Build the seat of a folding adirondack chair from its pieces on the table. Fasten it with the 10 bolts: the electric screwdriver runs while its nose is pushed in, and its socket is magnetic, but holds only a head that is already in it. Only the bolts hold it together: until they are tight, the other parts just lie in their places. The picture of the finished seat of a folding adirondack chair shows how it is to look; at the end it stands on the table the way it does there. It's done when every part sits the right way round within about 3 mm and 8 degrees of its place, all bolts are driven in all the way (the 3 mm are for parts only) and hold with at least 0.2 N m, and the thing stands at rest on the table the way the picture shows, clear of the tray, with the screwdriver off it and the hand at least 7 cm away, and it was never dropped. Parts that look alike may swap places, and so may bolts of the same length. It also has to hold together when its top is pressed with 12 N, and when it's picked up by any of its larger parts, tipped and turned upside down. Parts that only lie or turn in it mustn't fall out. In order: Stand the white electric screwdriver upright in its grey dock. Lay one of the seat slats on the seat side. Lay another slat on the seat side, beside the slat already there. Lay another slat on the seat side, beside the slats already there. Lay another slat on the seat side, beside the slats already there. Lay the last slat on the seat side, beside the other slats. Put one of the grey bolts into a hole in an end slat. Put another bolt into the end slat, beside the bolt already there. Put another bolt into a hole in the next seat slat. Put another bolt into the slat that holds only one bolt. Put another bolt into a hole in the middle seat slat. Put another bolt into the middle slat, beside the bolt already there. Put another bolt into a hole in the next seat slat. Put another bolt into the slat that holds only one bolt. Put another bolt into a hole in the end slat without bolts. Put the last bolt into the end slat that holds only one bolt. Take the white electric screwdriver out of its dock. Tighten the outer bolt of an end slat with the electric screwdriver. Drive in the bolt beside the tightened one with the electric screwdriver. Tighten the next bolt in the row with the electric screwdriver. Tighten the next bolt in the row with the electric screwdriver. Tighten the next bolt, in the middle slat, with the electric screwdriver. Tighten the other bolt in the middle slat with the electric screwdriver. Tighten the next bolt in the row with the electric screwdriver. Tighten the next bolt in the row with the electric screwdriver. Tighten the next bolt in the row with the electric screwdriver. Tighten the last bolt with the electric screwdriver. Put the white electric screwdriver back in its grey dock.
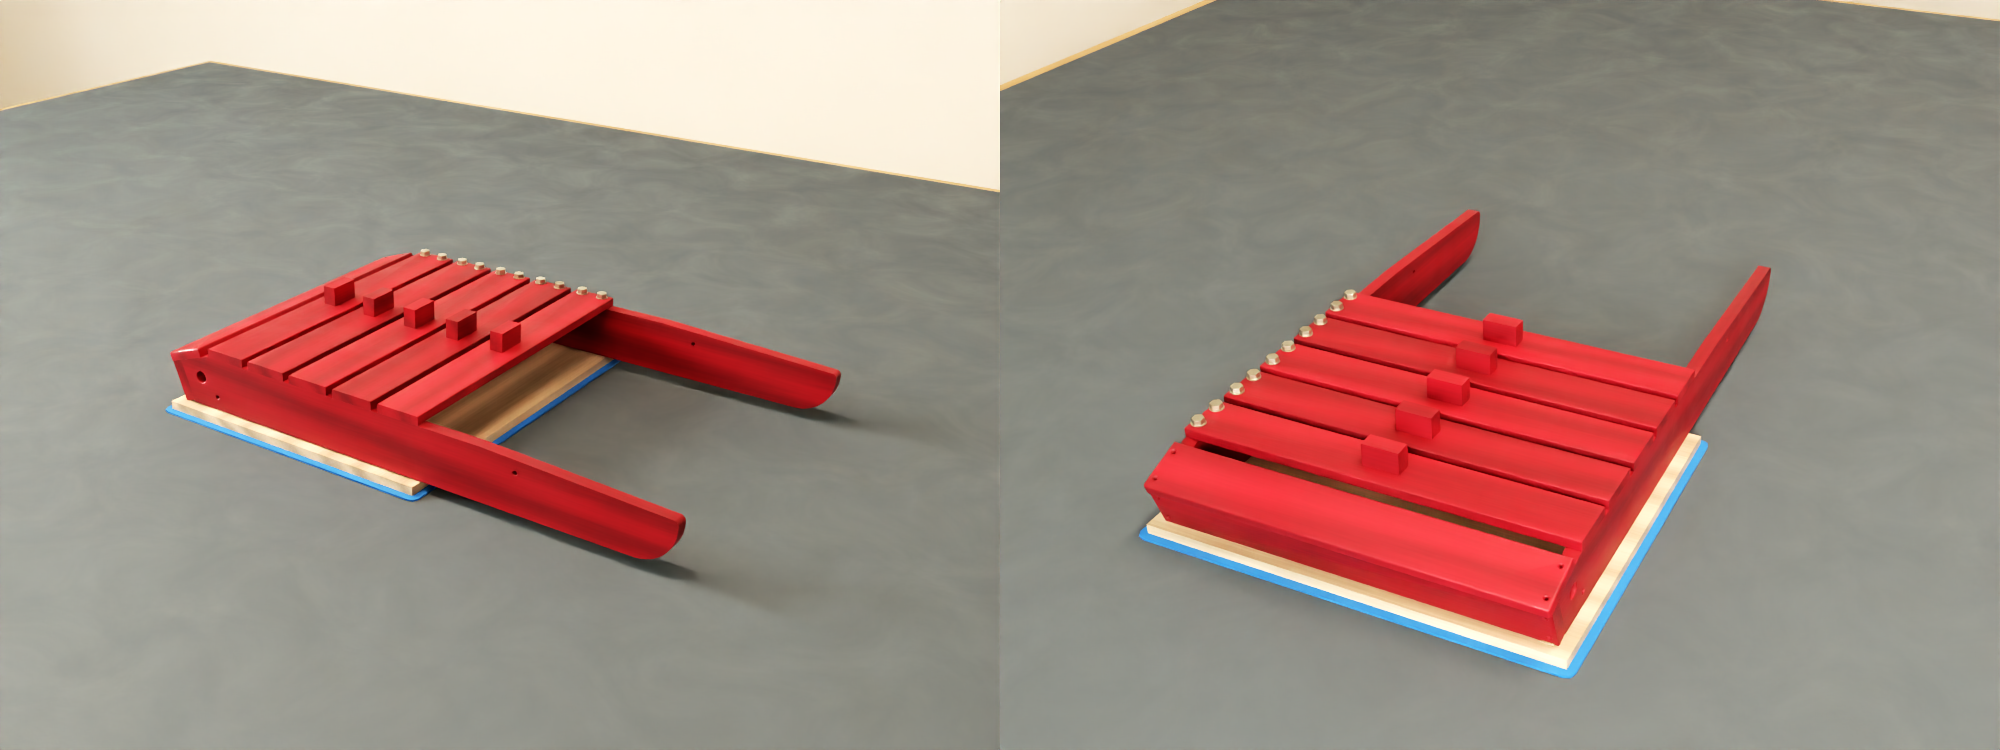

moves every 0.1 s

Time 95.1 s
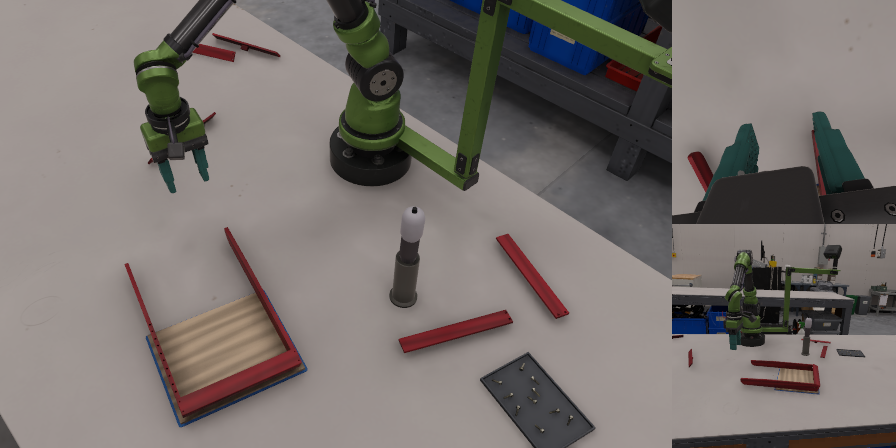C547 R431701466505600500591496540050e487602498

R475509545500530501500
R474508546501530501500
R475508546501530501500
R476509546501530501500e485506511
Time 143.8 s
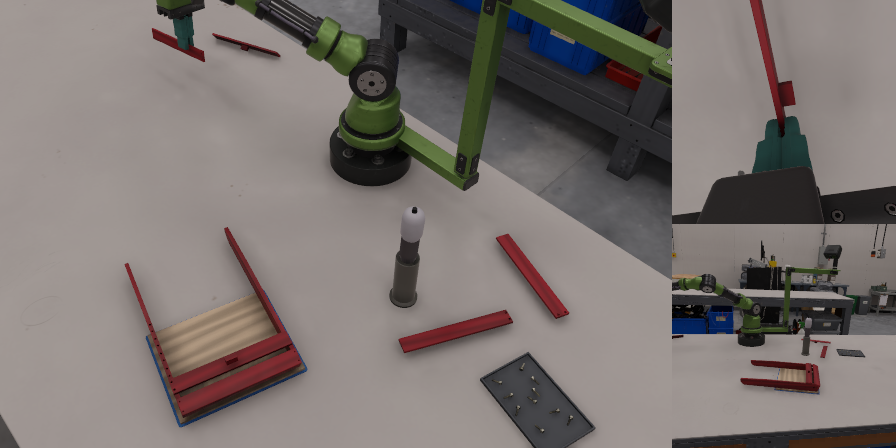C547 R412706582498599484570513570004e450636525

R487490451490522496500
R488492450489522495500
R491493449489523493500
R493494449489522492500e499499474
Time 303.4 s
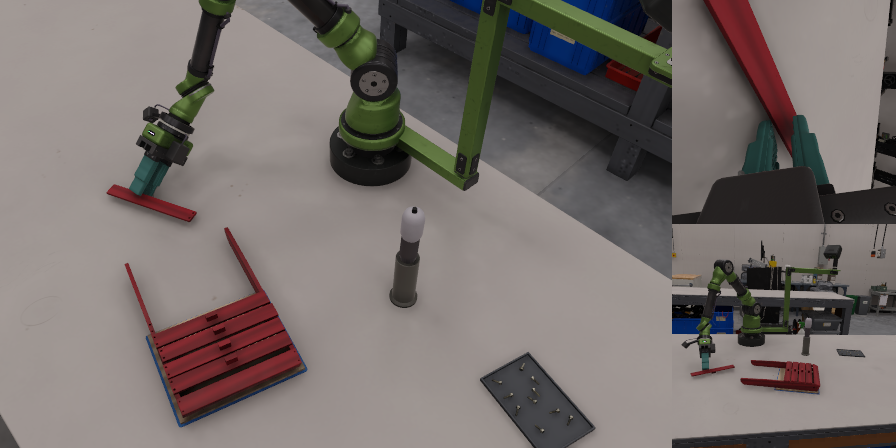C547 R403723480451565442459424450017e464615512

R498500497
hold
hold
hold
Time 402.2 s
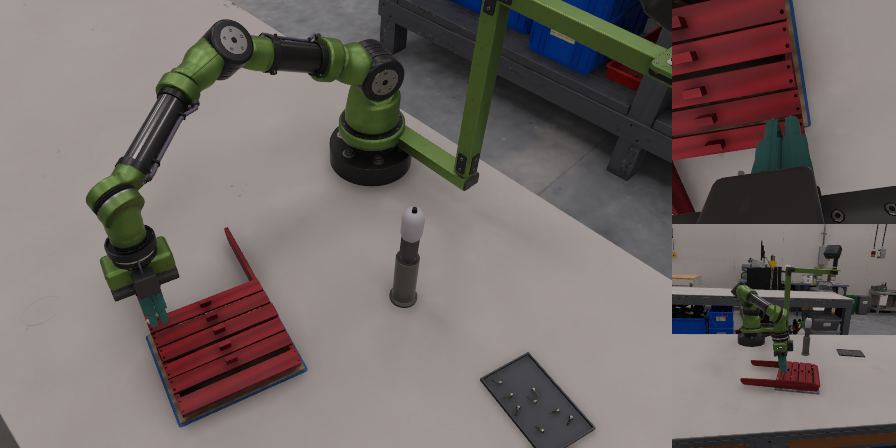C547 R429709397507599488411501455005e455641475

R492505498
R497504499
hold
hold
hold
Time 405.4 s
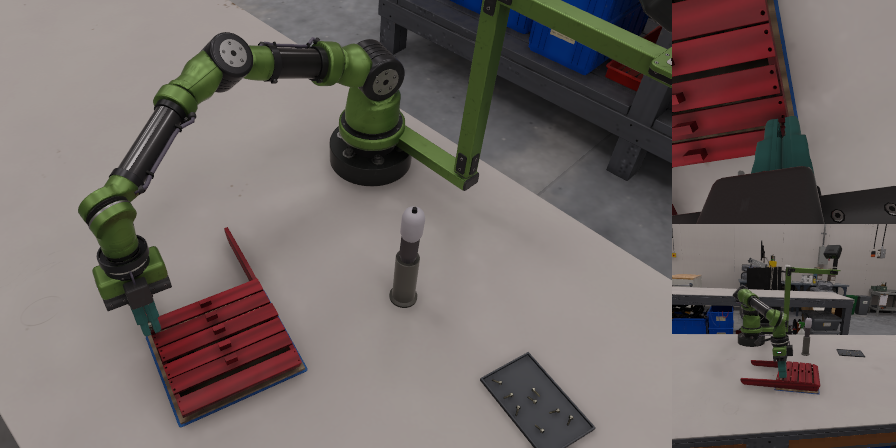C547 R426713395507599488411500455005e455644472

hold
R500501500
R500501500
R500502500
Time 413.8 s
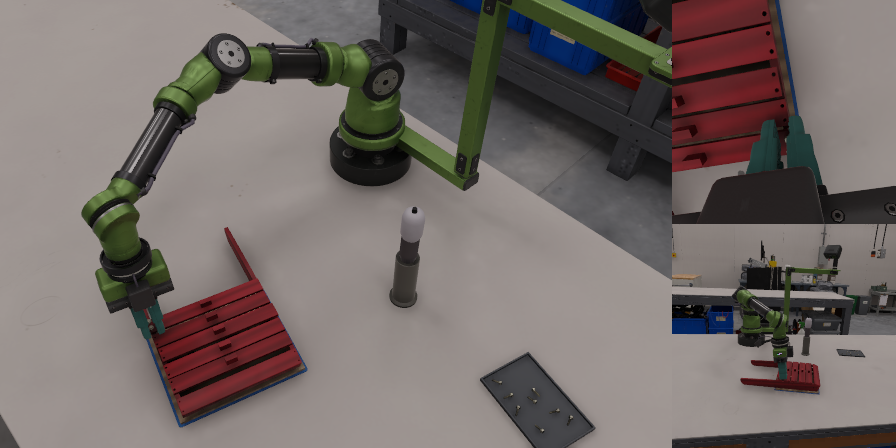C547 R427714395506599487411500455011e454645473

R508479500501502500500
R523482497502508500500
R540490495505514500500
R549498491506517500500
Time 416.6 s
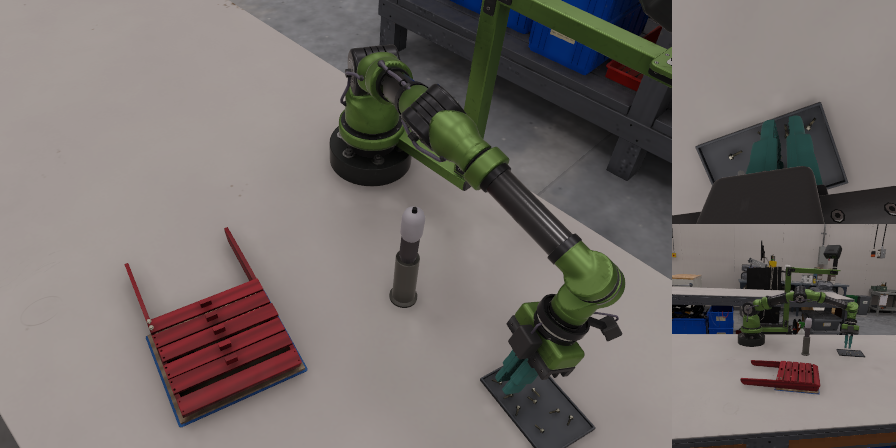C547 R561717371468594490467499594011e534647438

hold
hold
hold
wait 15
R500503500
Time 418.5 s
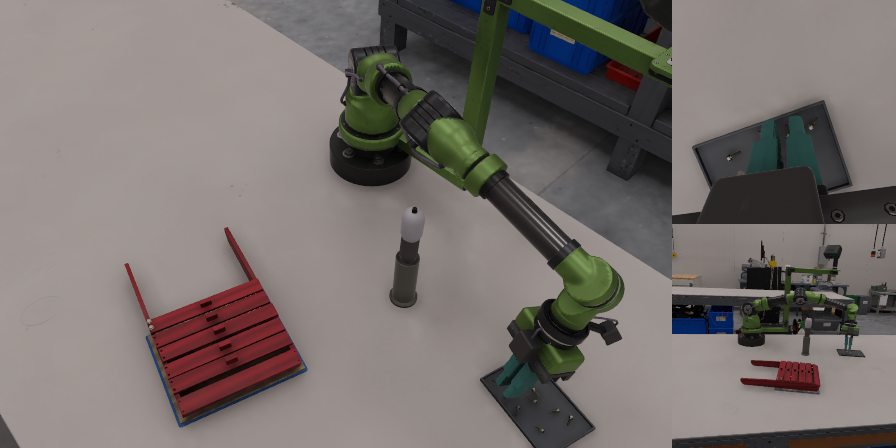C547 R561719371469594490467499594011e533648438

R500509500
R500514500
R500513500
R501509500499501500500
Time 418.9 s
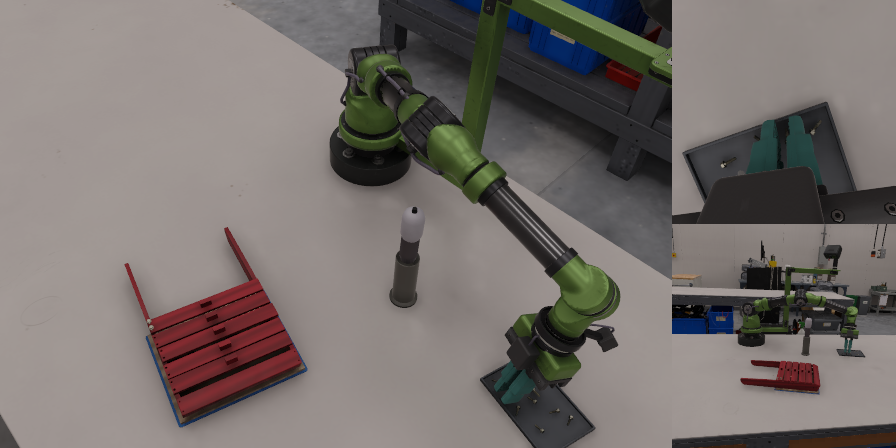C547 R561723371469594490467499594011e533650437

R501507500
R500505499
R500503499
hold
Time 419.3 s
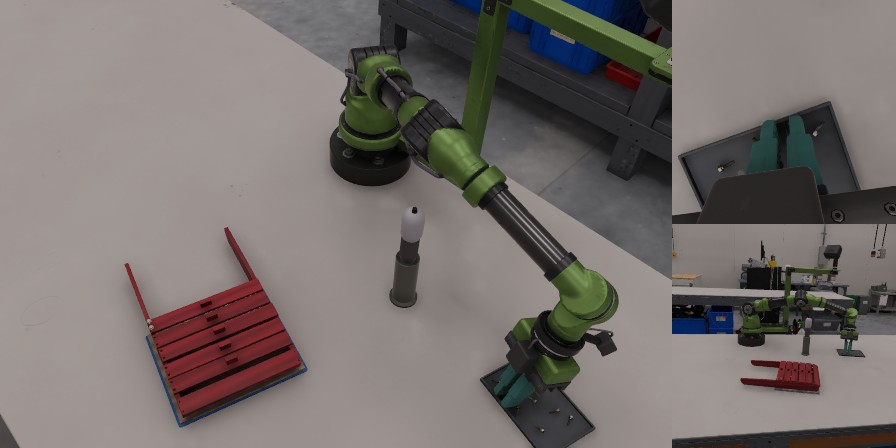C547 R561725371469594489468500595011e534651437

hold
R500501500500500500489
hold
hold
hold
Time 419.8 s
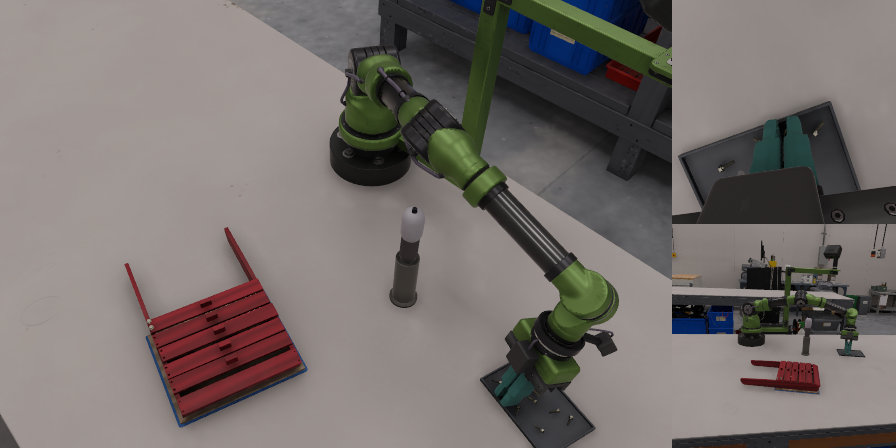C547 R561725371469594489468500595006e534651437

hold
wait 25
R499495500
R497485500
R487478503502498501500
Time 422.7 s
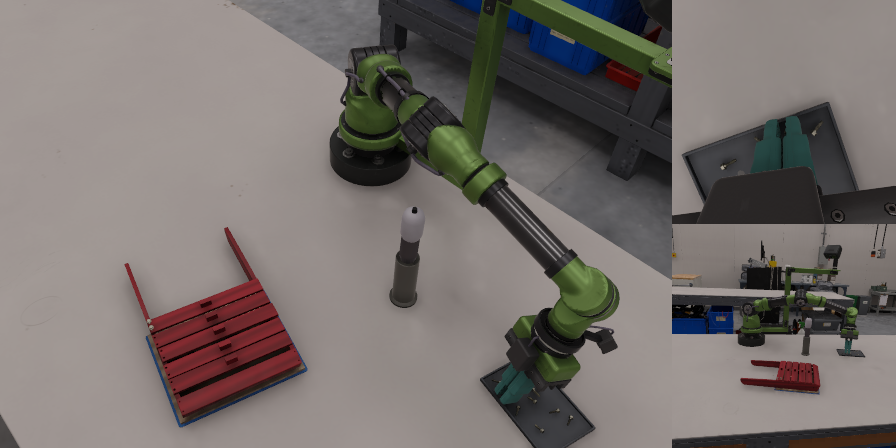C547 R561722371468594489467500595006e533650437

R470479507505494501500e472477503
R457484510506491501500
R452489512507491501500
R450492513507492500500
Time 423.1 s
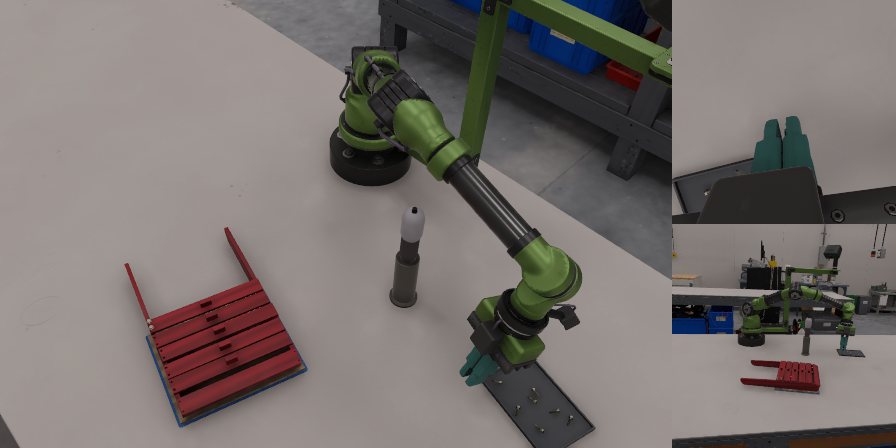C547 R545715375468595493457492590006e519639439

R449493512507493500500
R450493511506494499500
R451492510505495499500e466487512
R451491511505496499500
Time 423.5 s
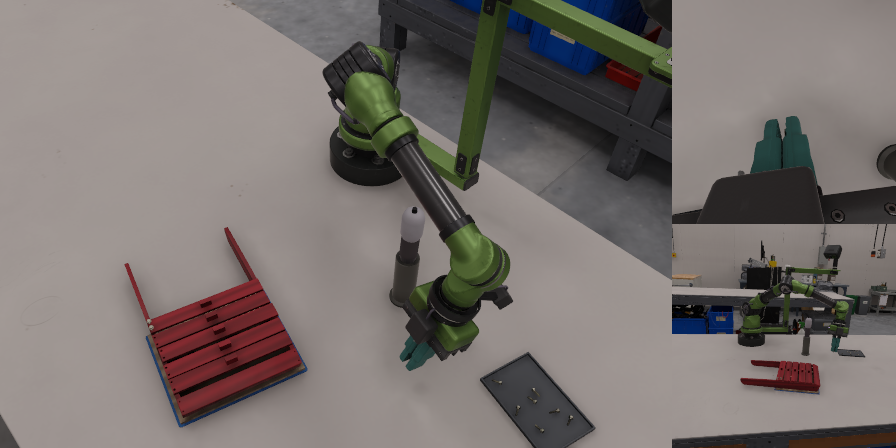C547 R523712380470595498448486584006e504632445

R451492512504497498500
R451493512503497498500
R451493513502498498500
R450494513501499498500e471492520
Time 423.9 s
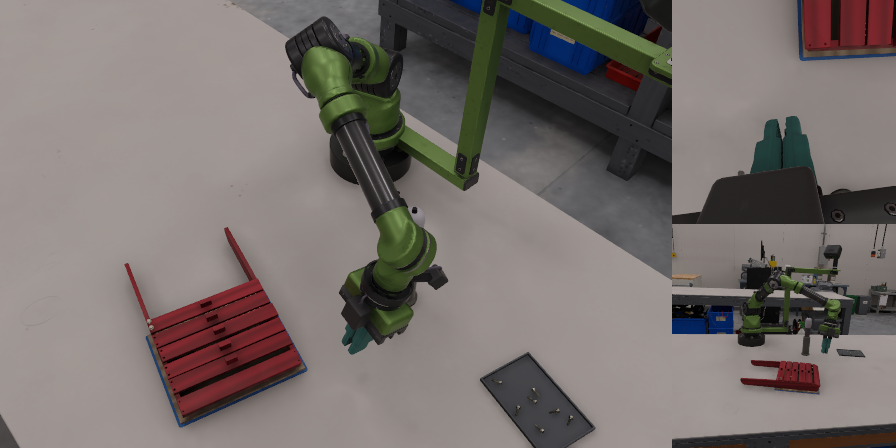C547 R502709385473596501444484581006e491626453

R450495512500500498500
R450495511499501498500
R450494510498501498500
R449495510498501499500
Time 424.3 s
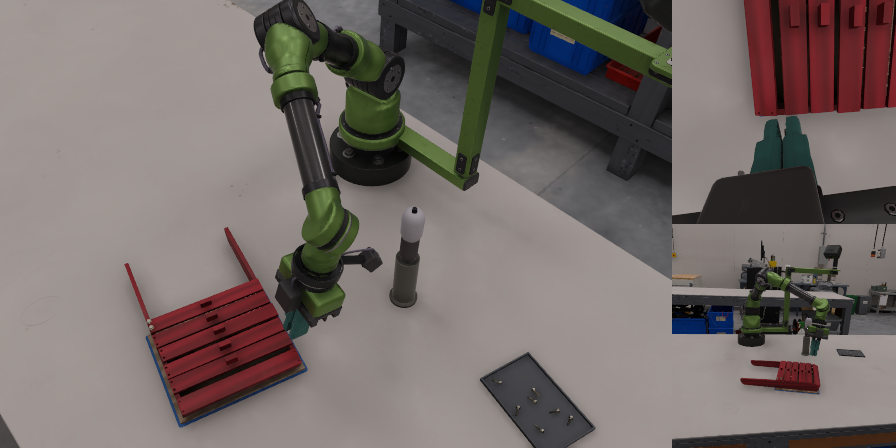C547 R480706390476597499444487582006e480623462

R448497509497502500500
R447499509495503500500e478501520
R447499509494504500500
R448500509493504502500
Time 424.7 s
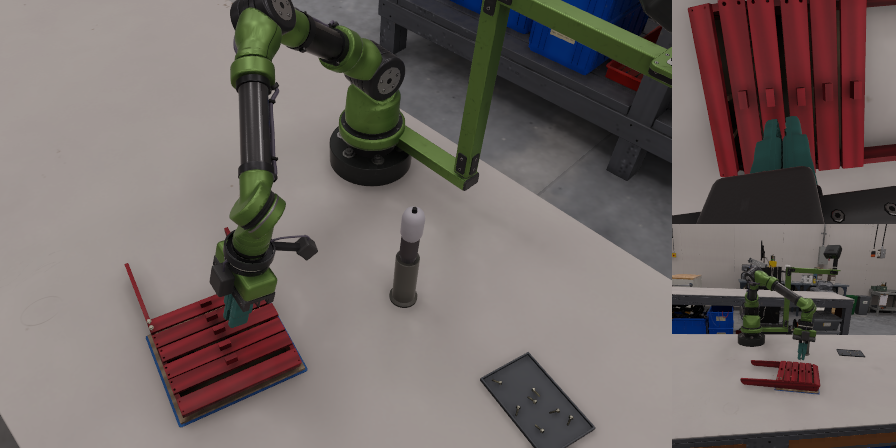C547 R457705394477597494447493585006e471623471

R449500509493505503500
R453502508493505503500
R459505507494504504500
R471510506496503503500e489507508
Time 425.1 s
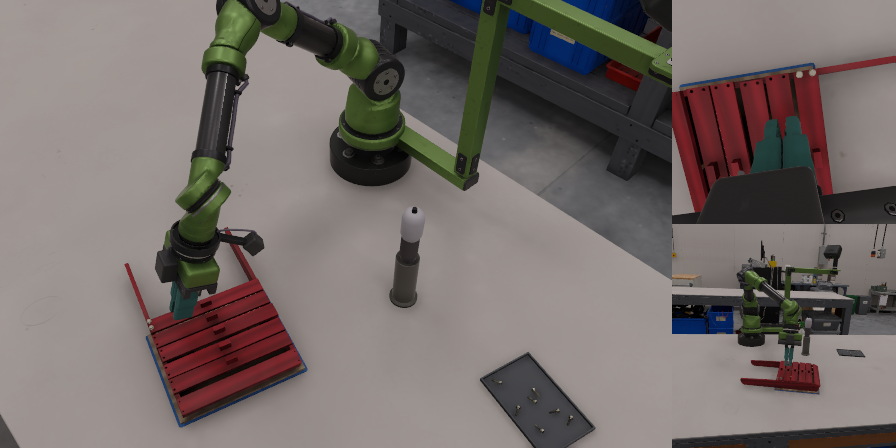C547 R437707398472595486453499588006e466624477

R486516503498502502500
R497515501
R500507500
R500502500
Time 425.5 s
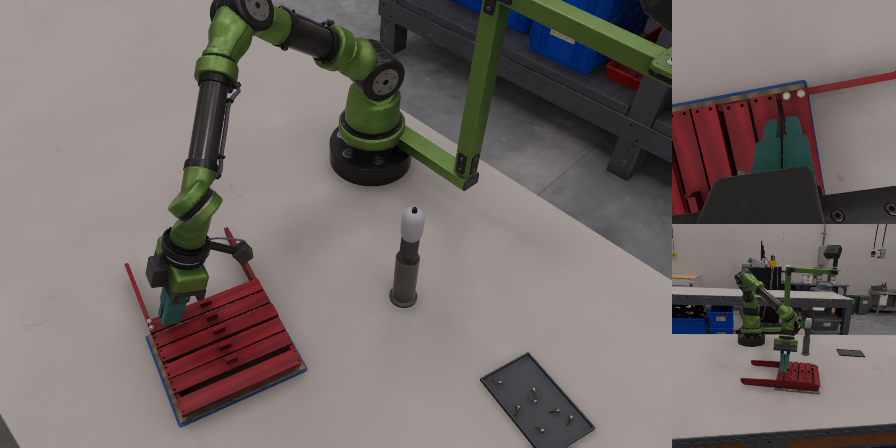C547 R433712399470594485455500589006e463626477

hold
hold
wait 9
R501501500
R501504499
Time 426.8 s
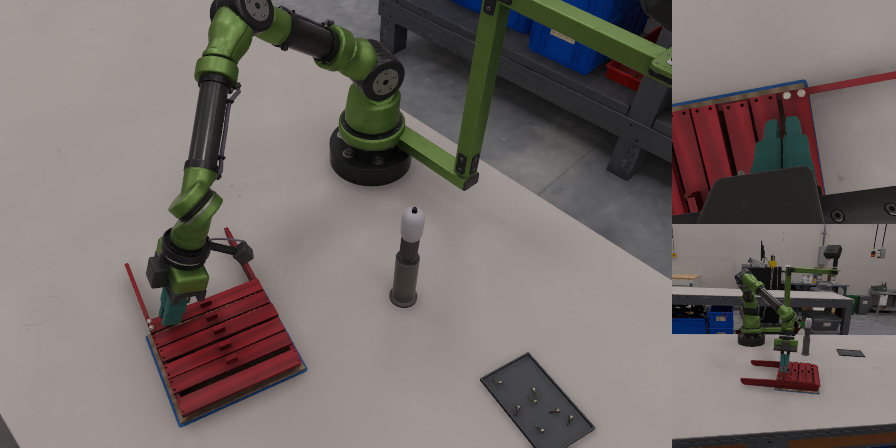C547 R433712398470594485455500589006e463626477

R501507499
R500507500
R500506501500500500514
R500503500500500500508
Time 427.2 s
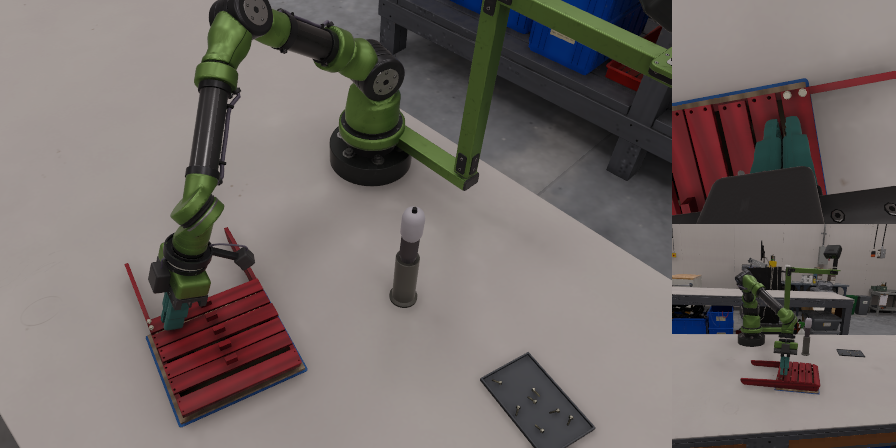C547 R433715398470594485455500589006e463627476

hold
hold
hold
hold
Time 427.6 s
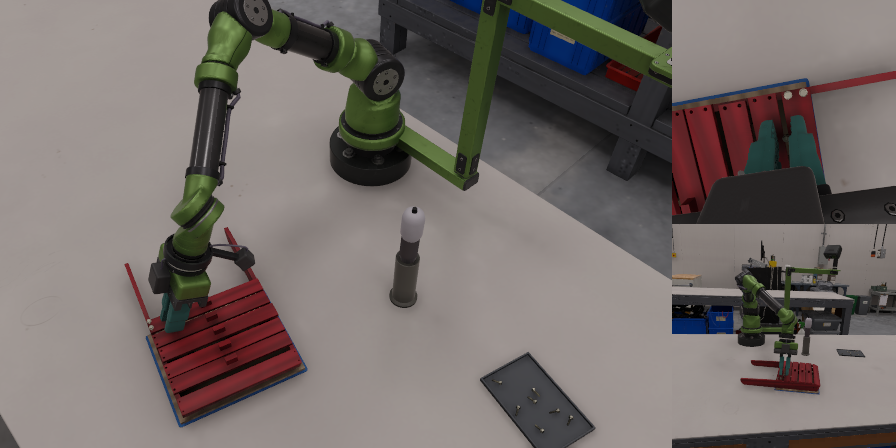C547 R433715398470594485455500589014e463627476

R499498500500499500500
R500494499500496499500
R501492499501491499500
R502494498503481499500
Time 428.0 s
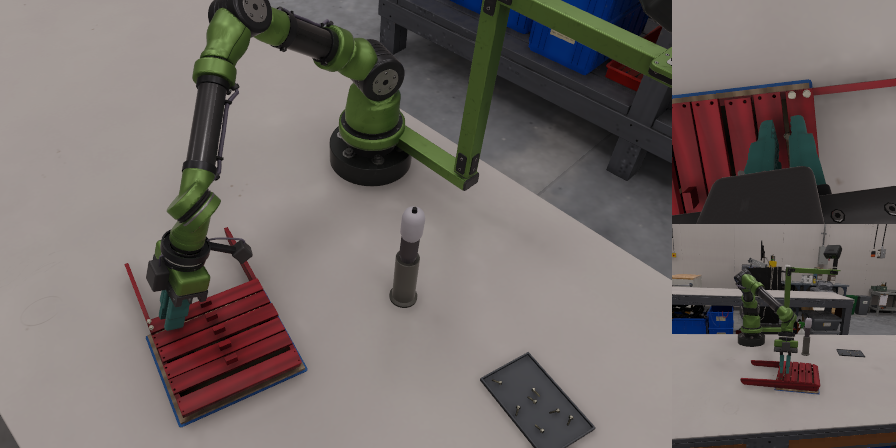C547 R434713398472595483446499584014e463627477

R501498498504471499500
R502500497505465498500e486511510
R502500497505462498500
R502500498506460498500
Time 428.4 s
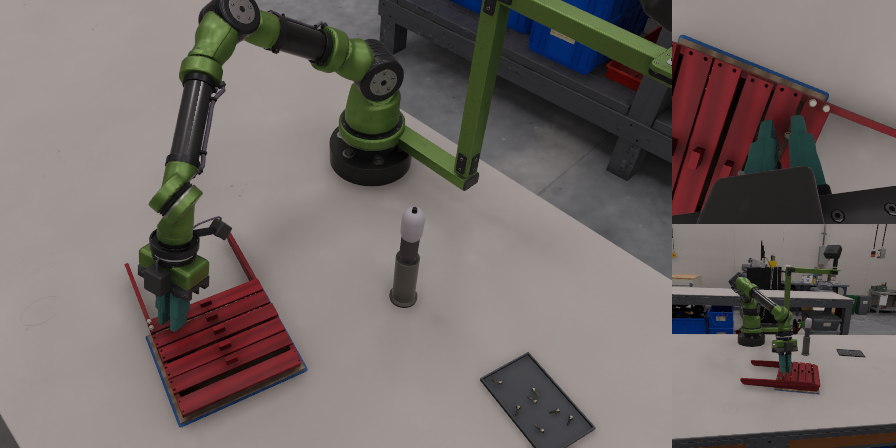C547 R434712397485597479411497545014e458631481

R502500499506459499500
R503501499506460499500
R503500499505461498500e492517496
R503500499505462498500
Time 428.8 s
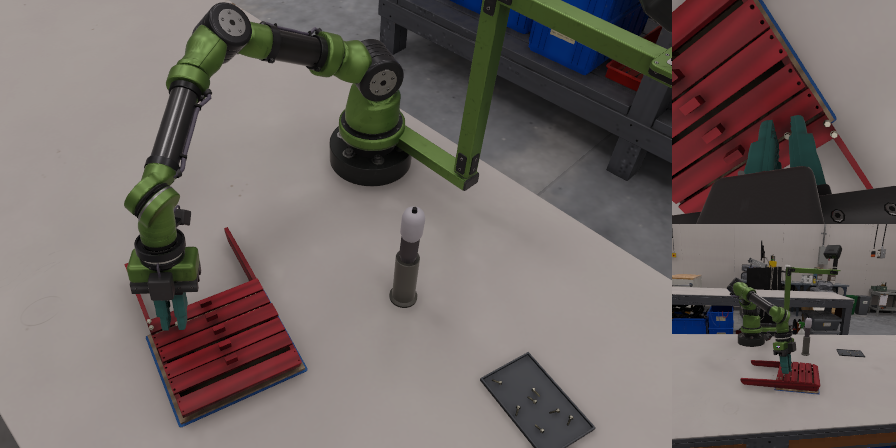C547 R436712396500598482401498488014e454637480

R501501500505466499500
R502501500504474499500
R501501500502483499500
R500501500501492500500
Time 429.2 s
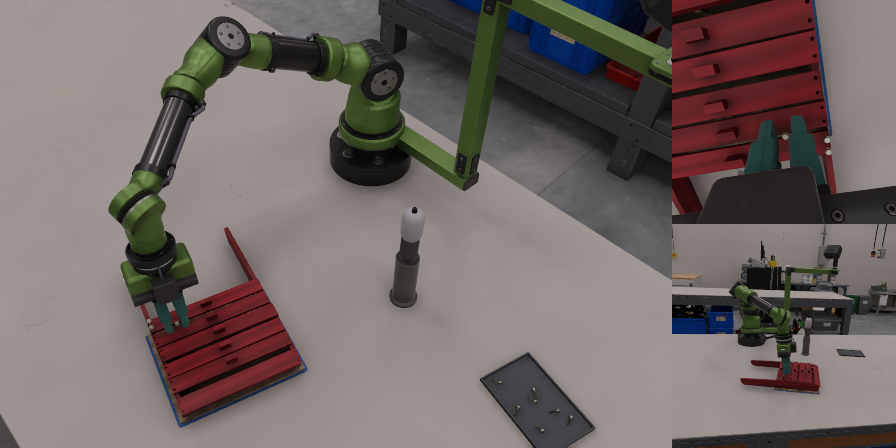C547 R436713396507599488411501455014e454641477

hold
hold
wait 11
R500501501
R501505503
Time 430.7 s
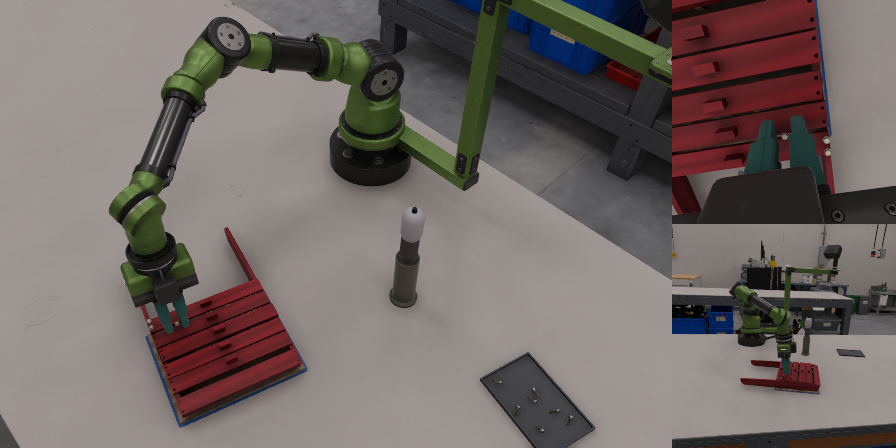C547 R436713397506599488411500455014e454641477

R501506503
R500505502
R499504501
R499503500
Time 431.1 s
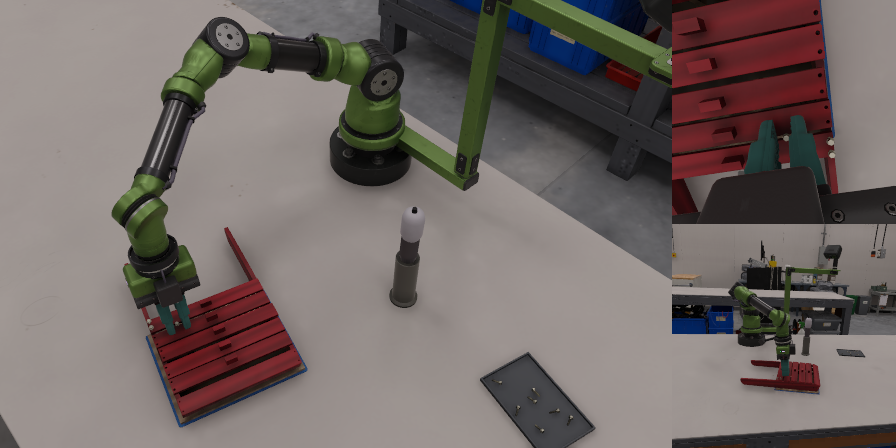C547 R436715397506599488411500455014e453641477

hold
R500501499
hold
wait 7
R501501500
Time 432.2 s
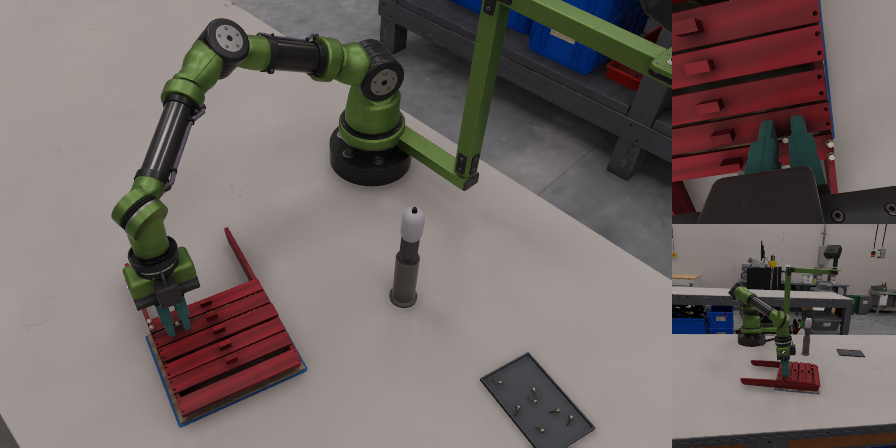C547 R436716397506599488411500455014e453642477

R501501501
R500501501
hold
hold
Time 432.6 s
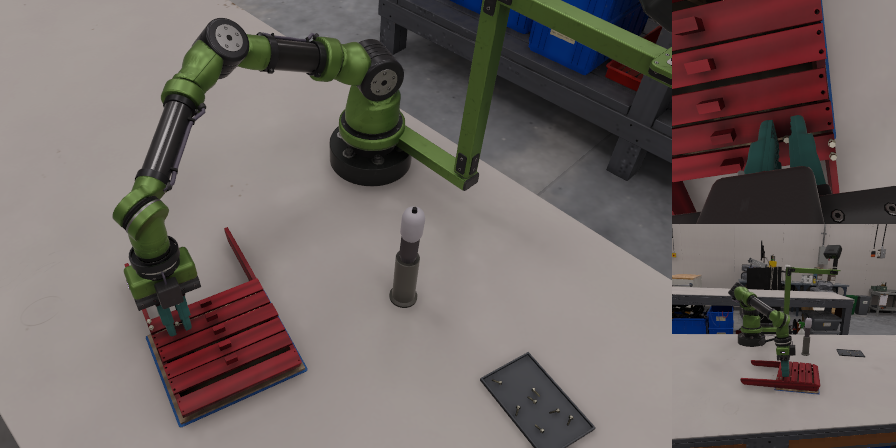C547 R436716397506599488411500455014e453642477

hold
hold
hold
hold
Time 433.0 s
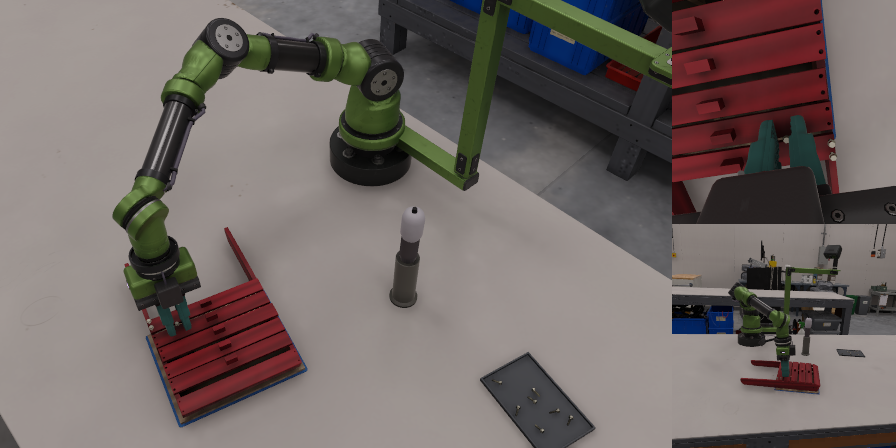C547 R436716397506599488411500455014e453642477

hold
R500500500500500500486
hold
hold
hold
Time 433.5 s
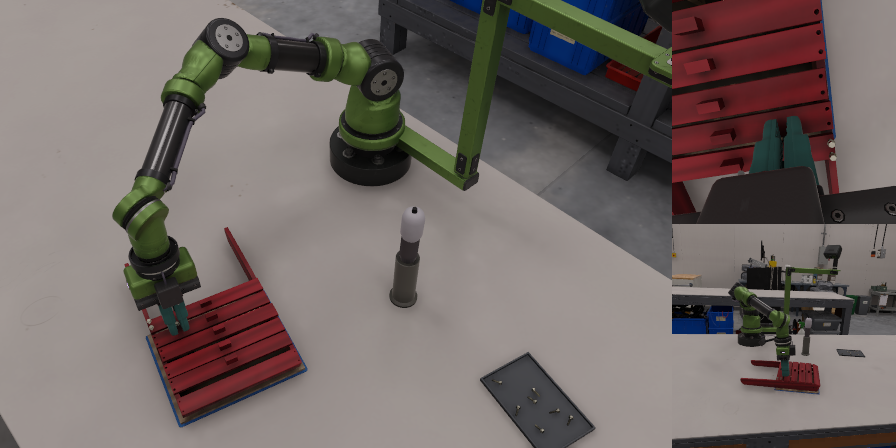C547 R436716397506599488411500455006e453642477

hold
hold
R500499500
R500495499
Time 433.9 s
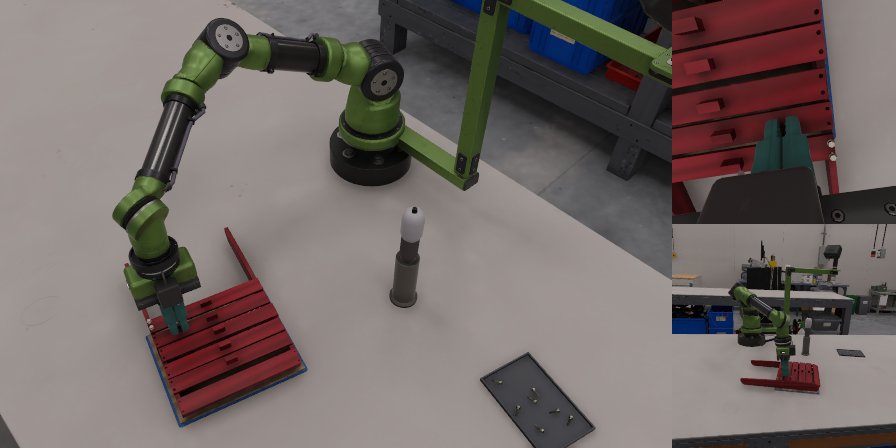C547 R436716397506599488411500455005e453641477

R500492499
R500490500
R500490500
R501491500
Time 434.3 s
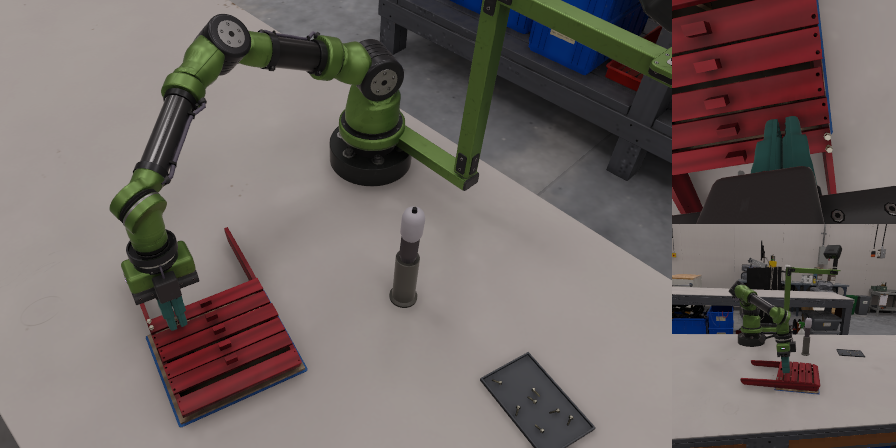C547 R436712397506599488411500455005e454640477

R498492497
R487494490
R481497485
R484502487
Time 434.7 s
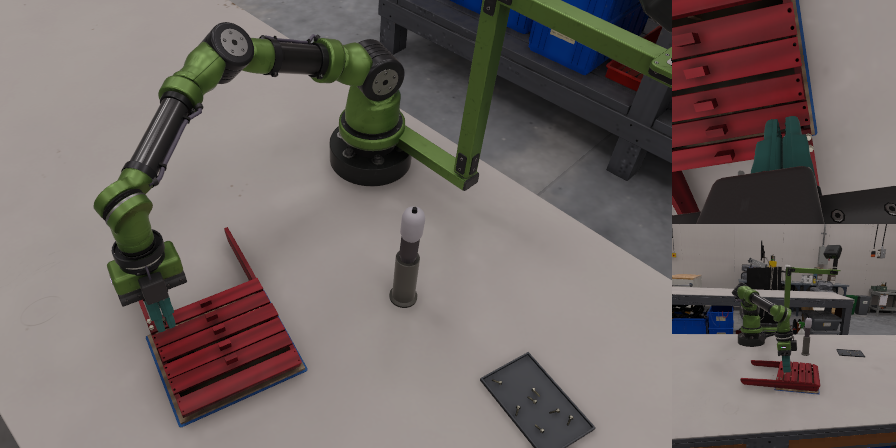C547 R432709394507599488411501455005e455642472

R490505492
R495504496
hold
hold
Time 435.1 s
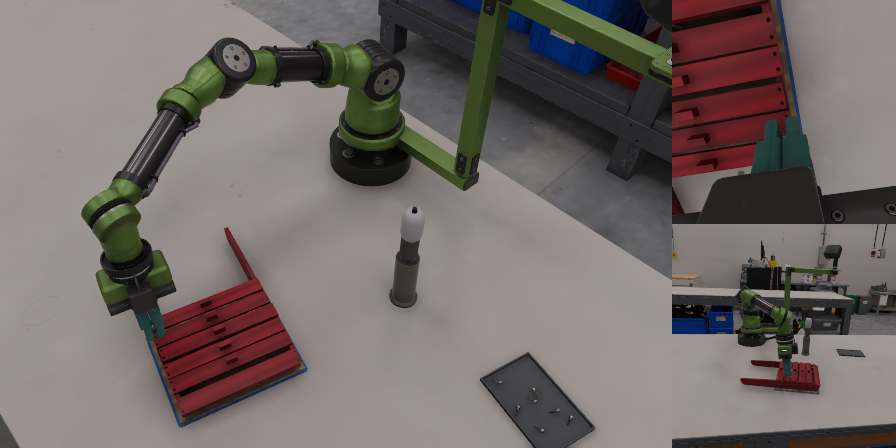C547 R429711391506599488411500455005e456645469

hold
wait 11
R498502500
R497503499
R498503499
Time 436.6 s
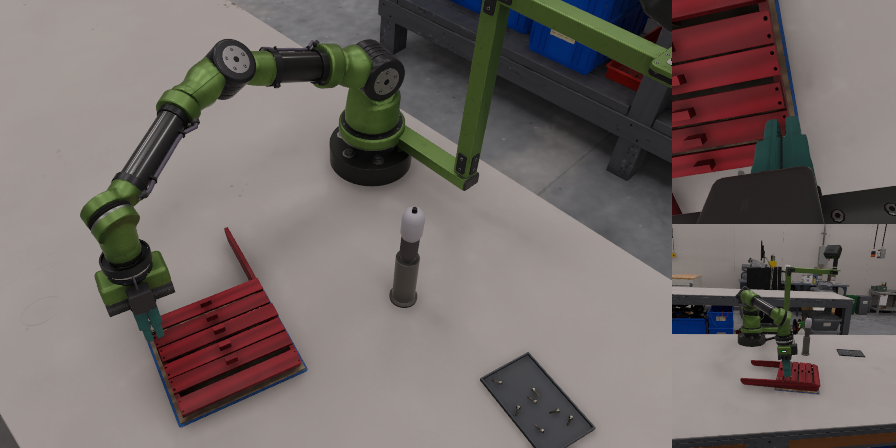C547 R428711391507599488411500455005e456646469

R500502500
R500502500
R500502500e497504502
R501502500
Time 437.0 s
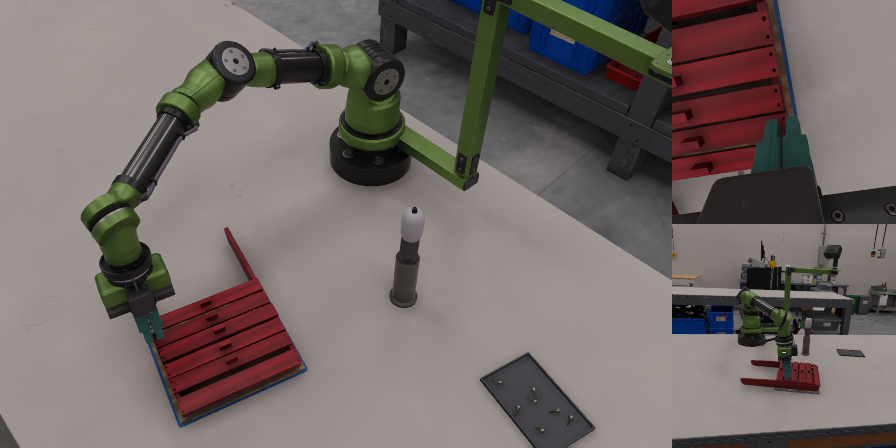C547 R428712391506599488411500455005e455647469

R500502500
hold
R500502500
hold
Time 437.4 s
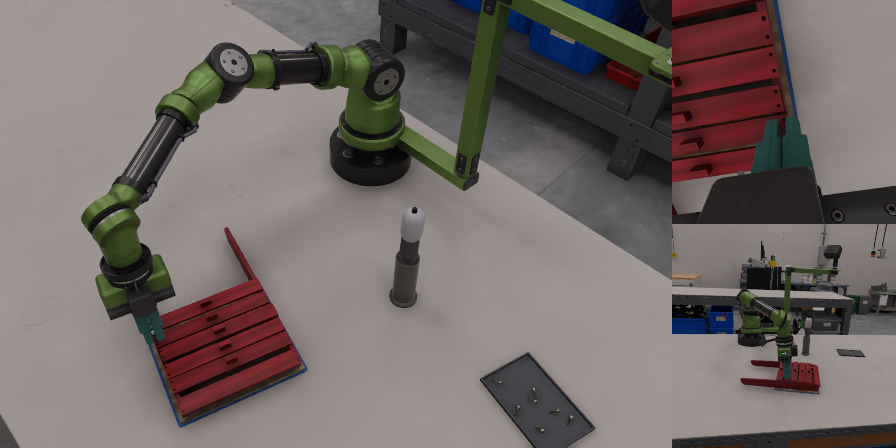C547 R428713391506599488411500455005e455647469

hold
R500501500
R499501500
R500501499
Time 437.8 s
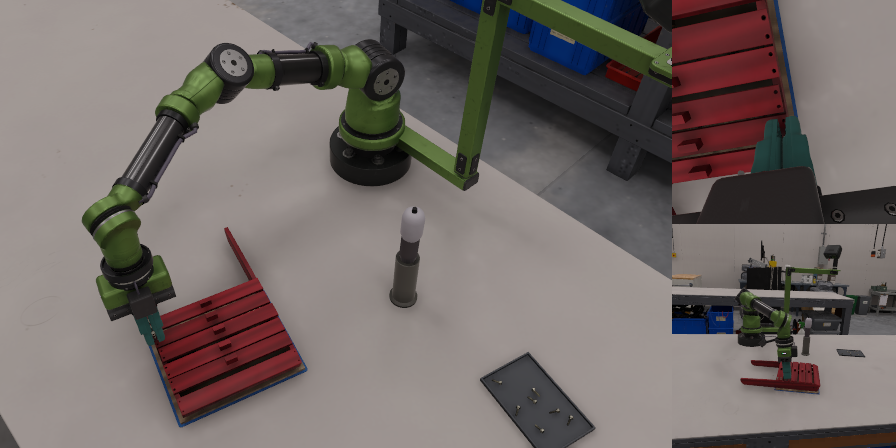C547 R428713391506599488411500455005e455648469

hold
R501500500
R500500501
hold
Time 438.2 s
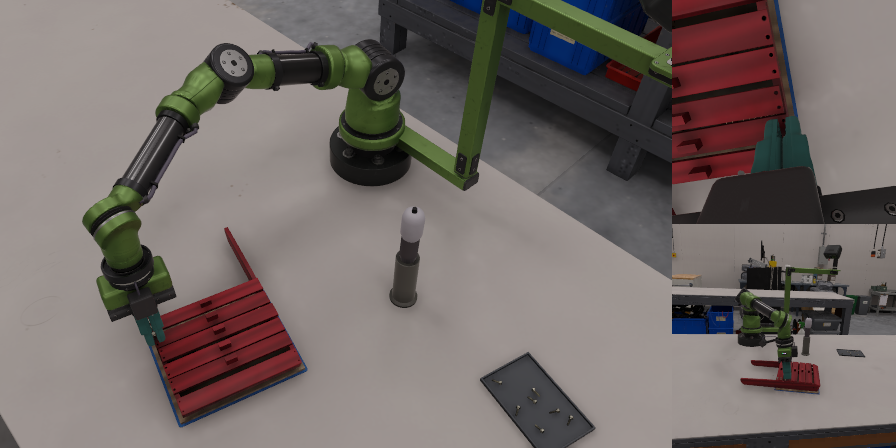C547 R428713391506599488411500455005e455648469

R500501500
R500502500
R499503501
R499503501
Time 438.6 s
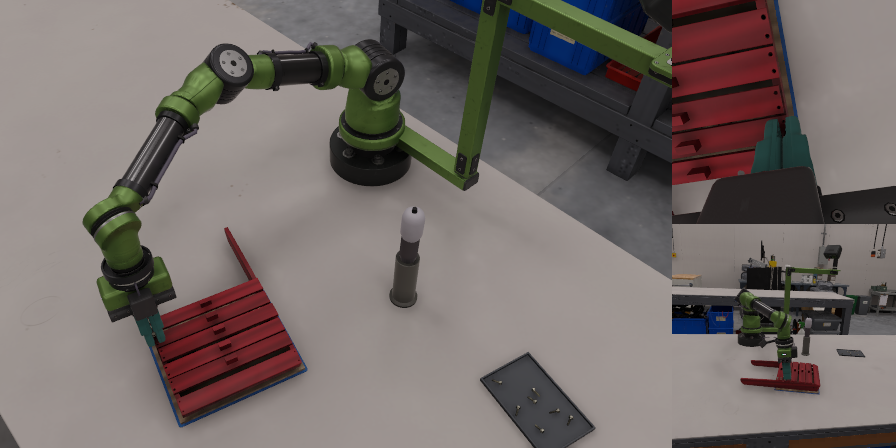C547 R428714391506599488411500455005e455648469

hold
R500501500
R500501500
hold
R499501500
R500502500
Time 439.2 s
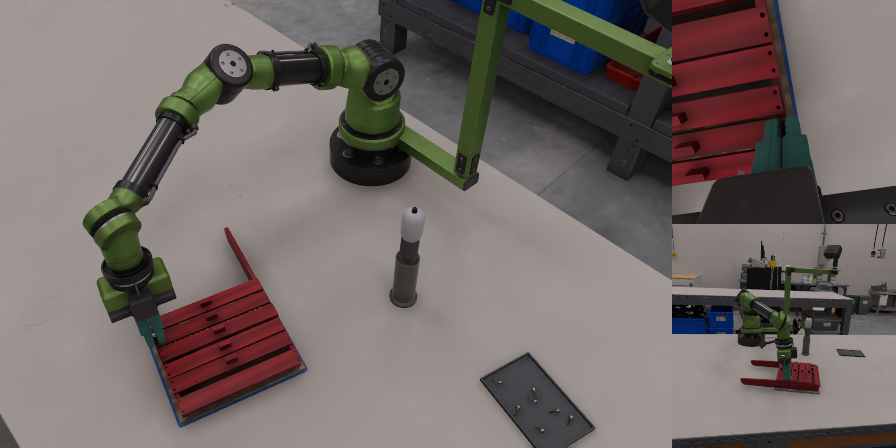C547 R428715391507599488411500455005e455648469

R501502500
hold
hold
R502502500
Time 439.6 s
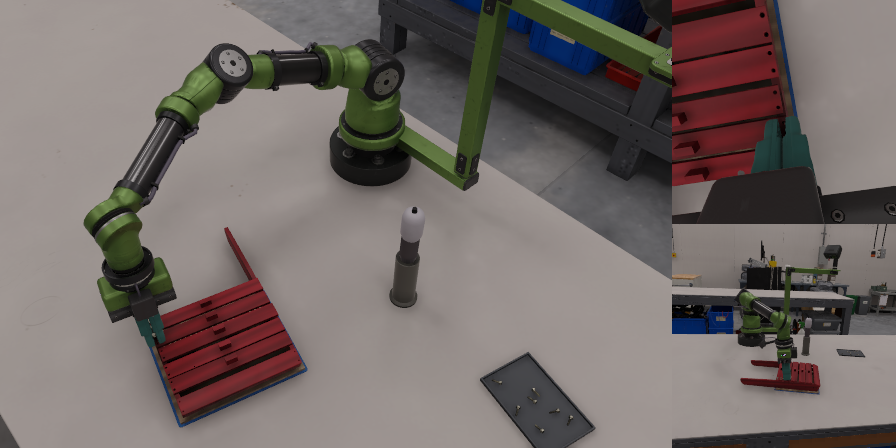C547 R428715391506599488411500455005e455648469

hold
R502502501
R501501501
hold
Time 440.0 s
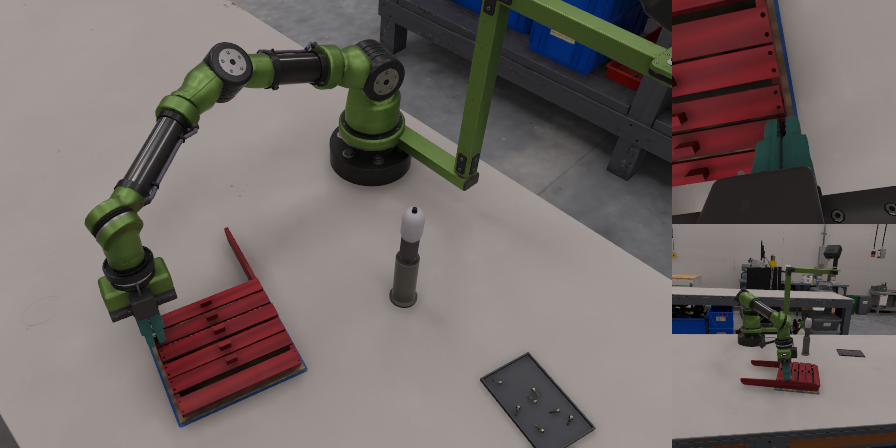C547 R428715391506599487411500455005e455648470

R500501500
hold
hold
R500501499
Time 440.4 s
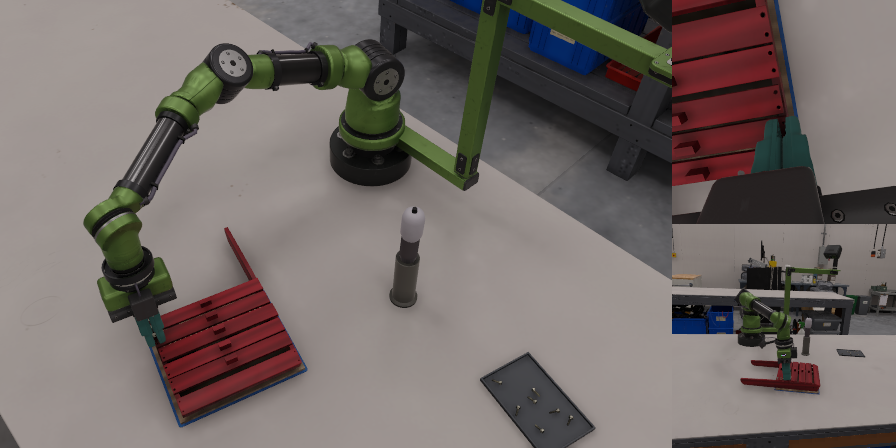C547 R428715391506599488411500455005e455648469

hold
hold
R501501500
hold
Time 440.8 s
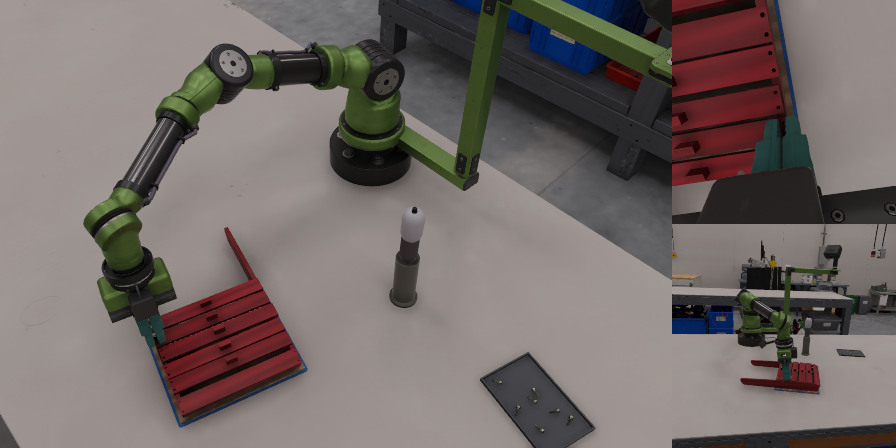C547 R428715391506599488411500455005e455648469

hold
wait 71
R501501500500500499514
R501501500500500499506
hold
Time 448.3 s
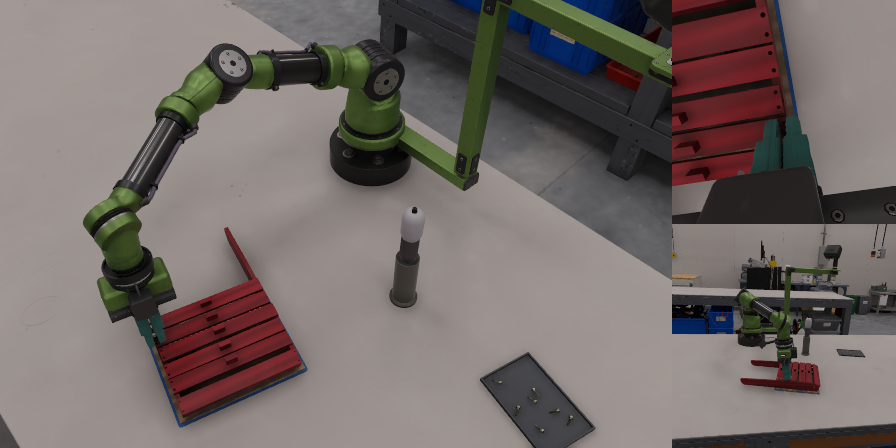C547 R429715391507599488411501455014e455648469

hold
hold
hold
hold
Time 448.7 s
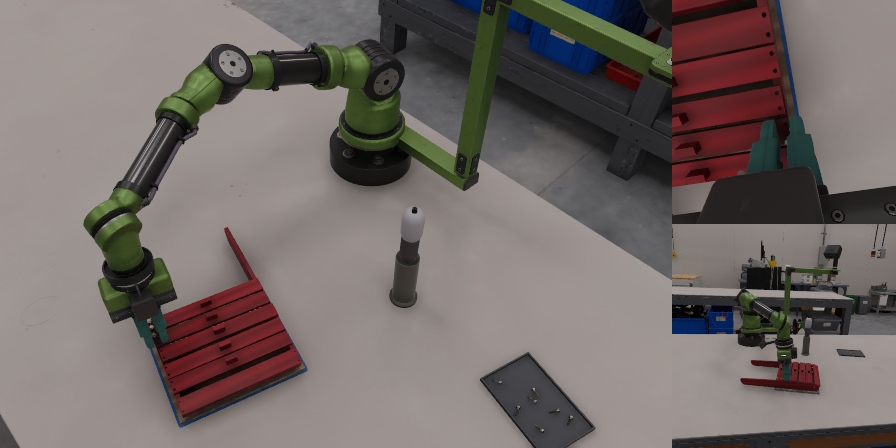C547 R429715391507599488411501455011e455648469

R500496499
R500491499
R504484499
R509480499500499500500
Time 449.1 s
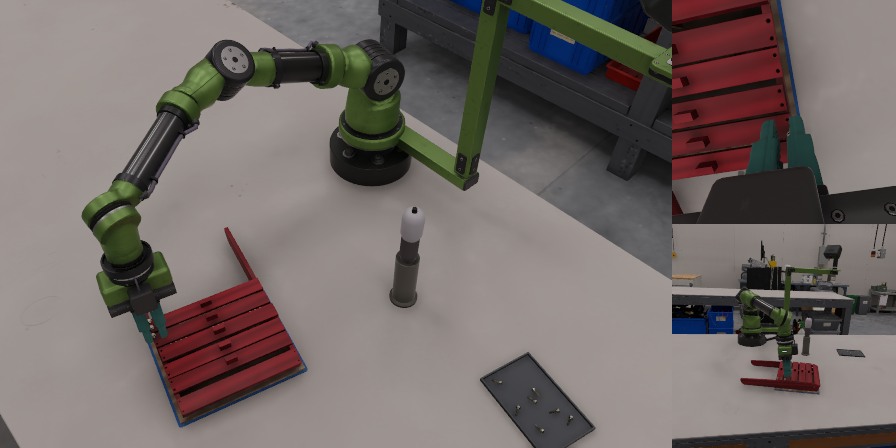C547 R430710391507599488411501455011e455646469

R525484497500497500500
R540492495500495501500
R549498493500494501500
R551500493500493500500e506490499
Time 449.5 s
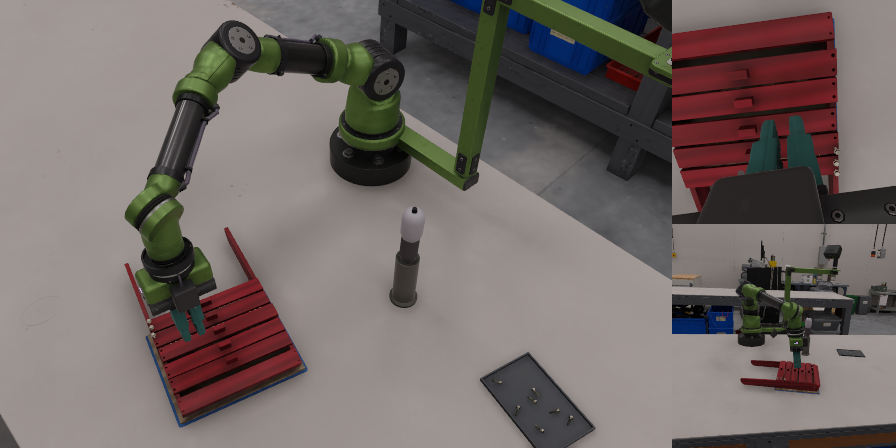C547 R447707389507599488415500448011e458639471

R552499495500493500500
R551498496500494500500
R552499496500494500500
R552502496501493500500
